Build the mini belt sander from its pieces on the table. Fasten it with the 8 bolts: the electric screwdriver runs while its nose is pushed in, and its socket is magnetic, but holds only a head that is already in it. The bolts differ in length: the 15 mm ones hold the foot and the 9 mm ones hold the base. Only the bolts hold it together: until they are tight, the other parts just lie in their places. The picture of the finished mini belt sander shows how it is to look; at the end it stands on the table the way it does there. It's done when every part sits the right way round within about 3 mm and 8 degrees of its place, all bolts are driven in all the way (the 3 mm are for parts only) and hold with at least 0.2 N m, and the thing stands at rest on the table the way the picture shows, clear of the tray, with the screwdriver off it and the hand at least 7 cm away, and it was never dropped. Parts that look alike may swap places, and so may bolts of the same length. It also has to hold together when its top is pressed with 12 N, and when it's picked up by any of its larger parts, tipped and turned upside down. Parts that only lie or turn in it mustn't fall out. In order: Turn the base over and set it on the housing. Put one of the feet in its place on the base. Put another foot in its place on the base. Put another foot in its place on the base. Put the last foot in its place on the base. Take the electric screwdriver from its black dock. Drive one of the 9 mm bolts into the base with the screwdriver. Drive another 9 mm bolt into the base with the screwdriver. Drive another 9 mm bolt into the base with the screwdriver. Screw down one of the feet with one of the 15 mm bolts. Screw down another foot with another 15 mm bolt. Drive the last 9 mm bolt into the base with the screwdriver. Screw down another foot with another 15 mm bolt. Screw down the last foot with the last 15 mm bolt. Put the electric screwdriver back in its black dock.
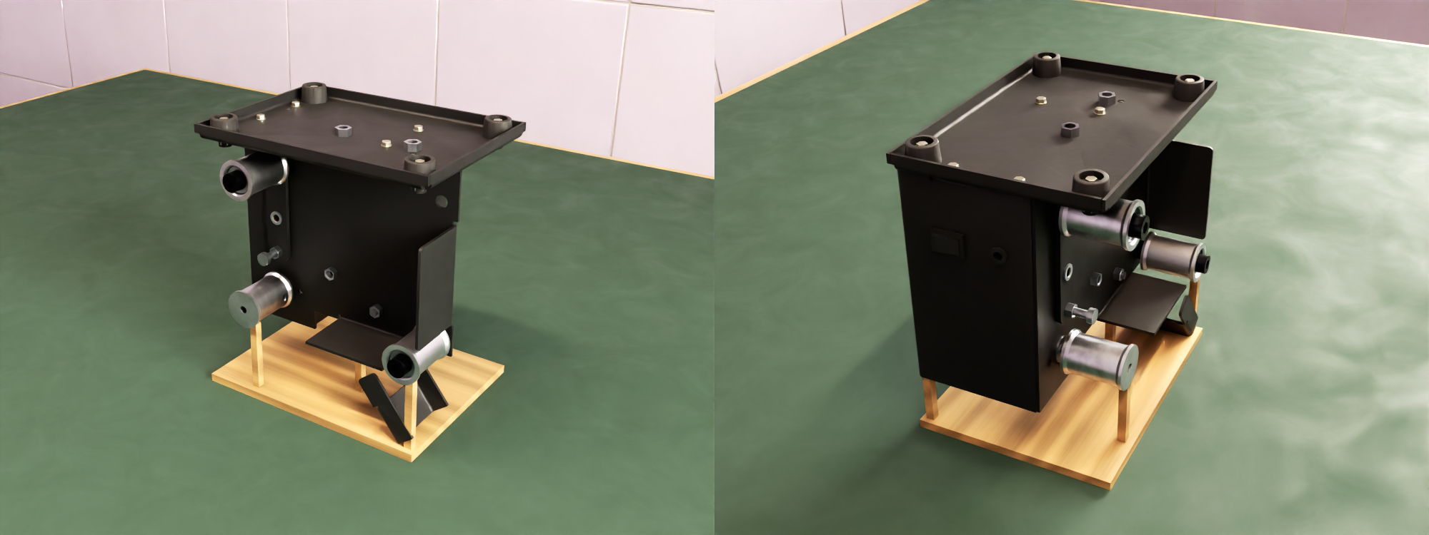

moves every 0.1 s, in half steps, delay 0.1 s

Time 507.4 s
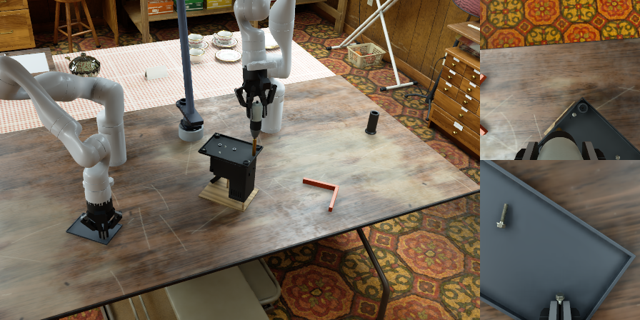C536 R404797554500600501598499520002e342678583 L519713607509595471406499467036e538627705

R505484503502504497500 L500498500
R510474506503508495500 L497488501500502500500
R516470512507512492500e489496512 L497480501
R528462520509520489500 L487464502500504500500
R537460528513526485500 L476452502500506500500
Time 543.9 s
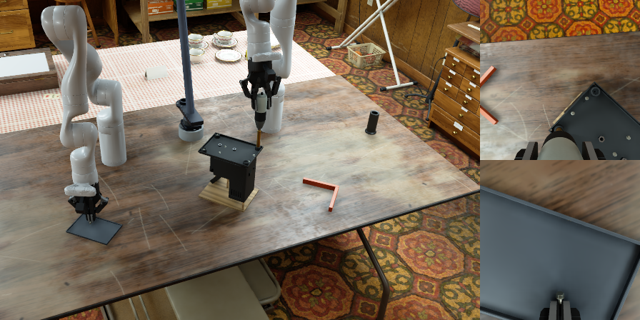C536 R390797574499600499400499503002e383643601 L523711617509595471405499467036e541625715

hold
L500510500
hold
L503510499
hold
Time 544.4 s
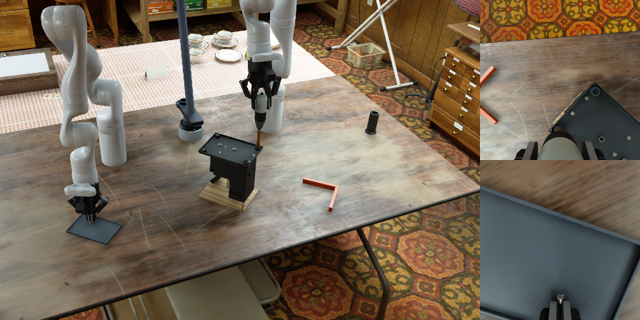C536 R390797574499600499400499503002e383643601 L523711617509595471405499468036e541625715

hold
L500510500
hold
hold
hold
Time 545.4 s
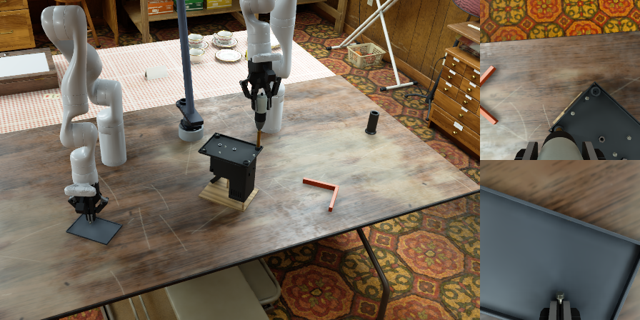C536 R390797574499600499400499503002e383643601 L523711617509595471405499467036e541625715

hold
hold
hold
L501510503
hold
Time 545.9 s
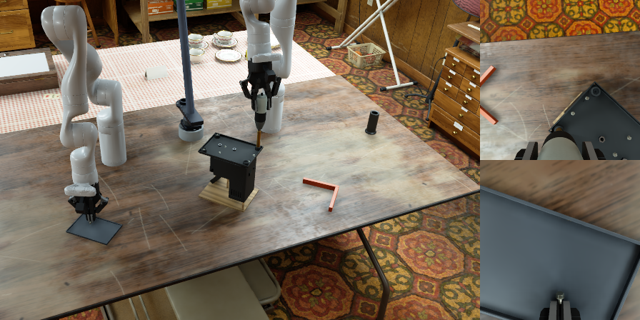C536 R390797574499600499400499503002e383643601 L523711617509595471405499467036e541625715

hold
hold
L498510499
hold
hold
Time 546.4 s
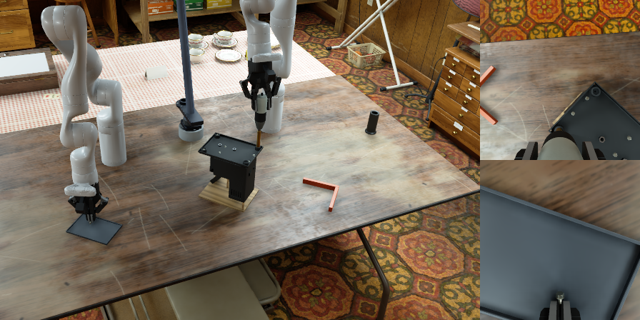C536 R390797574499600499400499503002e383643601 L523711617509595471406499467036e541625715

hold
hold
hold
hold
hold
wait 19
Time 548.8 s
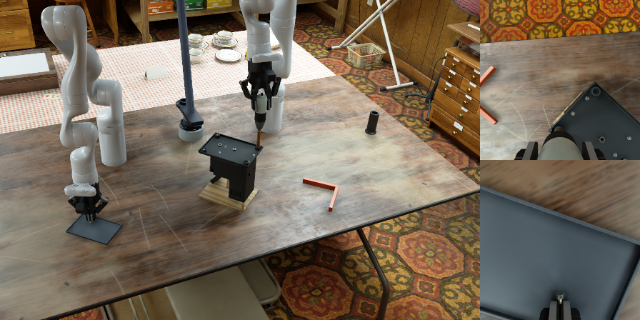C536 R390797574499600499400499503002e383643601 L523711617509595471405499467036e541625715

hold
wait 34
L500508500
R500500500 L500506500
R500496500 L500502500
R503488502501498498500 L500498500
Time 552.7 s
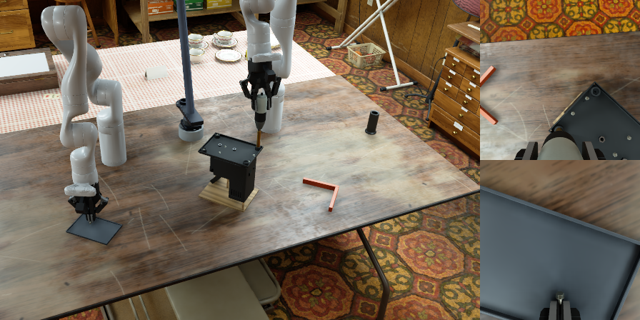C536 R390797574499600499400499503002e383643601 L523711617509595471405499467036e541625715

R510478503500496496500 L500492500
R518470505502492492500 L497482501
R529466510505486487500 L491468500500502500500
R542460515506480481500 L478456494500506500500
R554458519507474476500 L466460490500508500500
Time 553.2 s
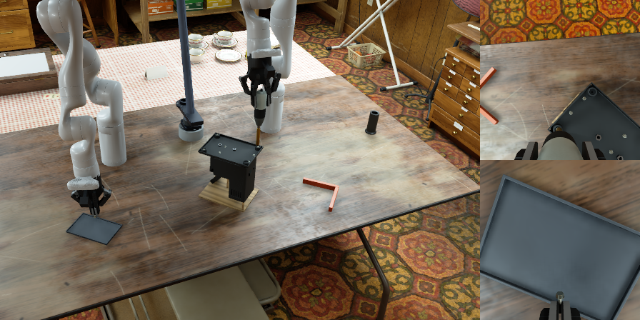C536 R396789576508600502401508493002e376639608 L521705616508595471405499469036e541625715

R563456522510468471500 L452462487500510500500
R569454523510466466500 L444460484500514500500e481504477
R573452525509464464500 L438462483501516498500
R574454528506464462500 L436464482500516500500
R574456531504464461500 L434464483500516500500
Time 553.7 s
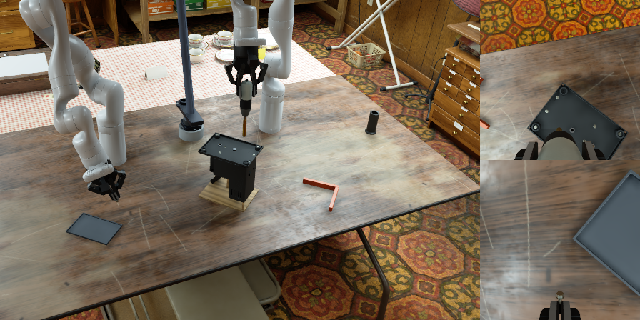C536 R414777583531594514413534465002e363640612 L507696613505595471402499481036e537626708

R575456529502466460500e432532491 L437468485500516500500
R576456527502468460500 L443470486500514500500
R577454526500468459500 L452474487499512502500
R579454527497470457500 L466482490
R577454530494470458500 L481488494500504500500
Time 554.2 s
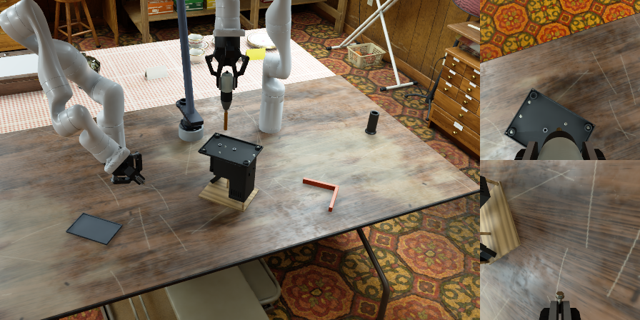C536 R433765590555579526443559443002e348648609 L493689609502596470400499492036e532628700

R576454532494472458500
R577452530494474458500
R576452527493478455500e443578454
R576452527491478456500
R575450526489480455500
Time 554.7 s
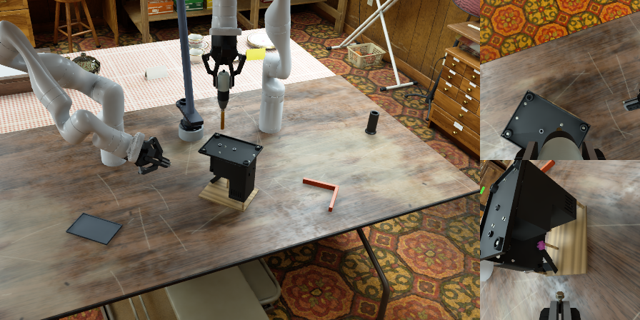C536 R453753597574557536482568429002e336664599 L492689609501596471400499493036e531628700

R576450527487482454500
R575456526487486454500 L500498500
R574464528487486454500
R571470529488488456500
R568478530489490459500
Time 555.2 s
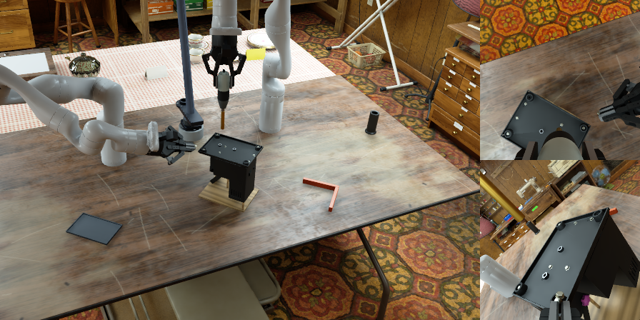C536 R473742604585530543519559422002e332691583 L492689609501596470400499493036e531628700

R563486527492494466500
R557492525494496471500
R552496522495496481500
R544500520495498488500
R531502515499500495500
